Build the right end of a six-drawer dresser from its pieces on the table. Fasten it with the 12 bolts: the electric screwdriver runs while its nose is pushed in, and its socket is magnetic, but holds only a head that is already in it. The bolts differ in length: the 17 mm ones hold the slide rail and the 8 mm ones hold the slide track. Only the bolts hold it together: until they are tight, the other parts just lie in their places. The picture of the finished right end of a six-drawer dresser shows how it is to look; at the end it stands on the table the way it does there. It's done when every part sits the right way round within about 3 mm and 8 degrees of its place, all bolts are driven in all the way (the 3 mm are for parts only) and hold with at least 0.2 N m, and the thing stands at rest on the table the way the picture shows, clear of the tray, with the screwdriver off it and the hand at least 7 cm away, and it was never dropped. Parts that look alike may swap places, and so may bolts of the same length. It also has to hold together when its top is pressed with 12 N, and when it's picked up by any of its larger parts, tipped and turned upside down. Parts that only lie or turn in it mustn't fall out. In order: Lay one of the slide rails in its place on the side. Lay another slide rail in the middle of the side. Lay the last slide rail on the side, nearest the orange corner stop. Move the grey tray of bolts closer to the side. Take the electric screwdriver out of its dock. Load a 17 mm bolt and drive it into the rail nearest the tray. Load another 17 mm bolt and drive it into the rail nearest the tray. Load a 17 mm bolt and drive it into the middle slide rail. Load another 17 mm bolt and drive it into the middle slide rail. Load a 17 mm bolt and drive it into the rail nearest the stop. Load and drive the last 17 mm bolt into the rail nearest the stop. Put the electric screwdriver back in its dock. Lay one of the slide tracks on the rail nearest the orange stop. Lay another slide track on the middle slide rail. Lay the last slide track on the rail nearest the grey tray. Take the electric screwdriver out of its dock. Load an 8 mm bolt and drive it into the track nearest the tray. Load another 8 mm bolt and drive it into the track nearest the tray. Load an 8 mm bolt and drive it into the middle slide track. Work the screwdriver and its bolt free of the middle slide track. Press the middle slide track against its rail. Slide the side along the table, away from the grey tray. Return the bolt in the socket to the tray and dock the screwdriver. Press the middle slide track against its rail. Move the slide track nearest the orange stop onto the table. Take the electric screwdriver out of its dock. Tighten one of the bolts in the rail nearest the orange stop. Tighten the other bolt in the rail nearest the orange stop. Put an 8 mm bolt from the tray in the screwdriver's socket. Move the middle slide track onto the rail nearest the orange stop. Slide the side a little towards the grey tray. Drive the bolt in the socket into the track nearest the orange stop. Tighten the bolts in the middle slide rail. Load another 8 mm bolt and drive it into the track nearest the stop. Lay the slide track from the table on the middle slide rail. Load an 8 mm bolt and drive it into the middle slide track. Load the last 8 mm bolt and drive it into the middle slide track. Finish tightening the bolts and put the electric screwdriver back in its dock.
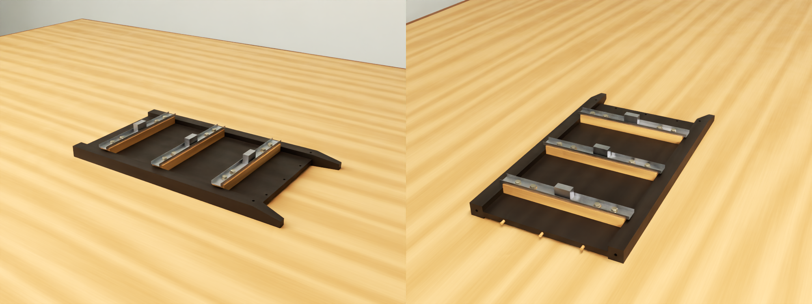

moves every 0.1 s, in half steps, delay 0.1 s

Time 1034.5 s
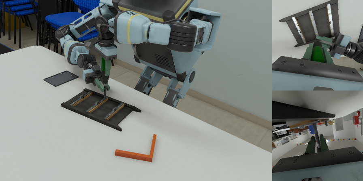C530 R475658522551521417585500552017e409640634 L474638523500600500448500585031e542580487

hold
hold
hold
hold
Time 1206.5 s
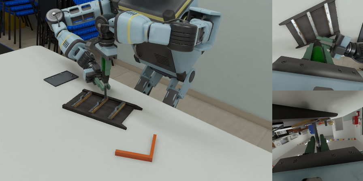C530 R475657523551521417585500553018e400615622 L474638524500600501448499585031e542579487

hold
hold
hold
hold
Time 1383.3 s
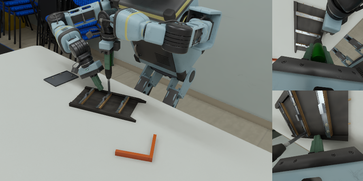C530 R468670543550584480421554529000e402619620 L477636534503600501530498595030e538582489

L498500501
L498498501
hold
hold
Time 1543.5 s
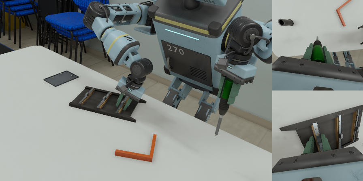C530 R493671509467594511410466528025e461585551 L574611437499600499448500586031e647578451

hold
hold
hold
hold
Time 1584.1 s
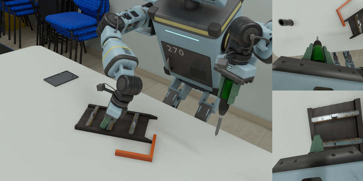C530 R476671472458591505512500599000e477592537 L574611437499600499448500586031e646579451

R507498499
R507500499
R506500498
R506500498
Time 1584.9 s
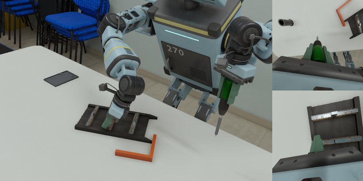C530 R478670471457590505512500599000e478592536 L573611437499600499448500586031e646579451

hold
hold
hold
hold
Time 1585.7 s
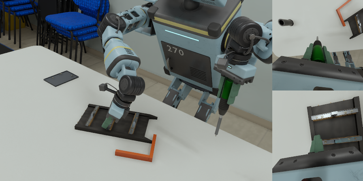C530 R478670471457590505512500599000e478592536 L574611437499600499448500586031e646579451

hold
hold
hold
hold
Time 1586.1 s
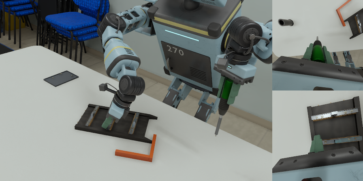C530 R478670471457590505512500599000e478592536 L574611437499600499448500586031e646579451

hold
hold
hold
hold
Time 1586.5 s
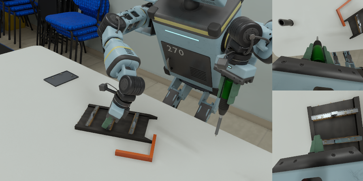C530 R478670471457590505512500599000e478592536 L574611437499600499448500586031e646579451

hold
hold
hold
hold
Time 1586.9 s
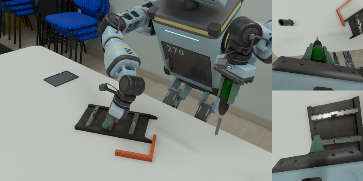C530 R478670471457590505512500599000e478592536 L574611437499600499448500586031e646579451

hold
hold
hold
hold
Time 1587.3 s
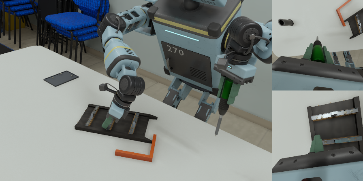C530 R478670471457590505512500599000e478592536 L574611437499600499448500586031e646579451

hold
hold
hold
R509502498
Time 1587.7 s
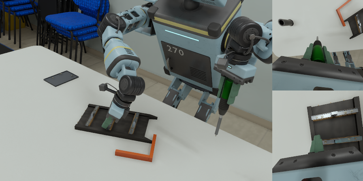C530 R478670471457590505512500599000e478592536 L574611437499600499448500586031e646579451

R512502499
R514502499
R516502498
R519504498
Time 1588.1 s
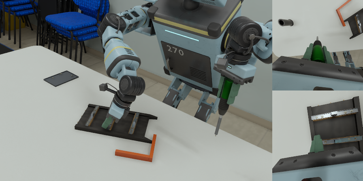C530 R478670471457590506513500599000e478592536 L573611437499600499448500586031e646579451

hold
hold
hold
hold
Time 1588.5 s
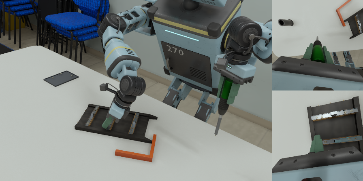C530 R478670471456590506513500599000e479592536 L573611437499600499448500586031e646579451

hold
hold
hold
hold
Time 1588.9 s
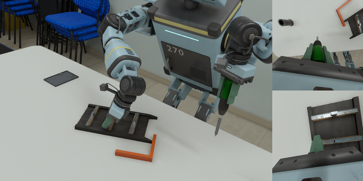C530 R478670471456590506513500599000e479592536 L573611437499600499448500586031e646579451

hold
hold
hold
hold
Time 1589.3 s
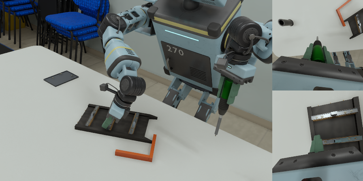C530 R478670471456590506513500599000e479592536 L573611437499600499448500586031e646579451

hold
hold
hold
hold
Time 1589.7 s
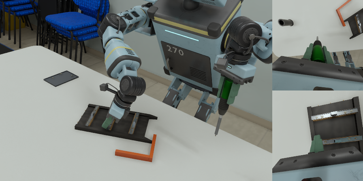C530 R478670471456590506513500599000e479592536 L573611437499600499448500586031e646579451

hold
hold
hold
hold
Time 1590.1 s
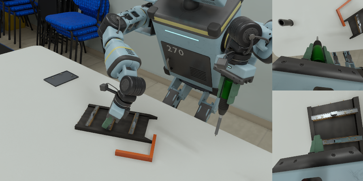C530 R478670471456590506513500599000e479592536 L573611437499600499448500586031e646579451

hold
hold
hold
hold
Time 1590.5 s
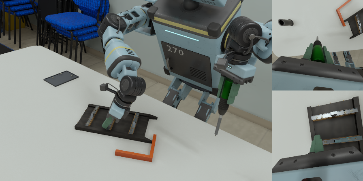C530 R478670471456590506513500599000e479592536 L573611437499600499448500586031e646579451

hold
hold
hold
hold
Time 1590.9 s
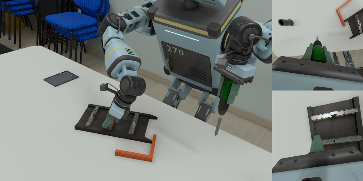C530 R478670471456590506513500599000e479592536 L573611437499600499448500586031e646579451

hold
hold
hold
hold
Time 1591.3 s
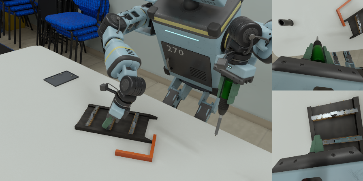C530 R478670471456590506513500599000e479592536 L573611437499600499448500586031e646579451

hold
hold
hold
hold
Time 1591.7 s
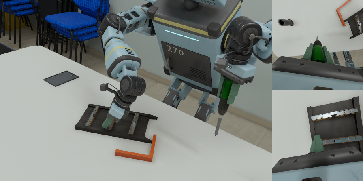C530 R478670471456590506513500599000e479592536 L573611437499600499448500586031e646579451

hold
hold
hold
hold
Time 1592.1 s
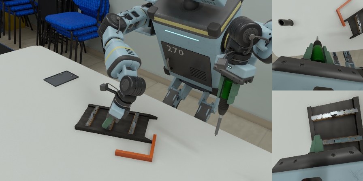C530 R478670471456590506513500599000e479592536 L573611437499600499448500586031e646579451

hold
hold
hold
hold
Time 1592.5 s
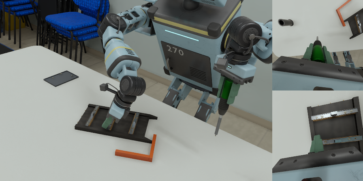C530 R478670471456590506513500599000e479592536 L573611437499600499448500586031e646579451

hold
hold
hold
hold
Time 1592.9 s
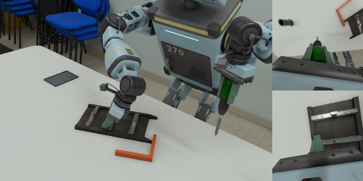C530 R478670471456590506513500599000e479592536 L573611437499600499448500586031e646579451

hold
hold
hold
hold
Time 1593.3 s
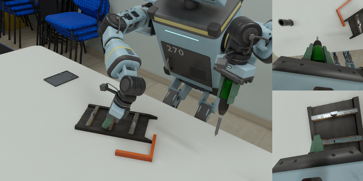C530 R478670471456590506513500599000e479592536 L573611437499600499448500586031e646579451

hold
hold
hold
hold
